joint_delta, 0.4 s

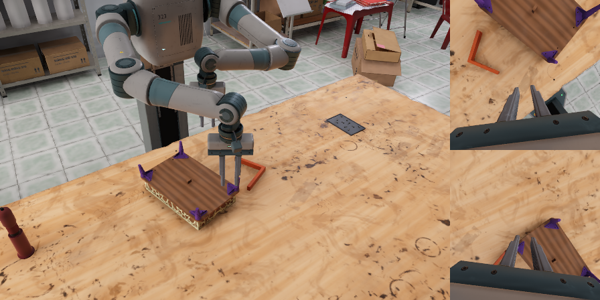R joints 86 18 -88 54 -94 88 -112, 785 -180 923, 0 -1 -100, -54 -84 1, 30. L joints 76 9 -83 111 -100 99 68, 461 -62 914, -2 -1 -100, -53 -85 2, 30. Torso joints 709. Base. Camera 1458 -644 1684, -66 44 -62, 55 83 0

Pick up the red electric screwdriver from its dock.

R502533502537502504535504 L500531501517503498466498 B500500500
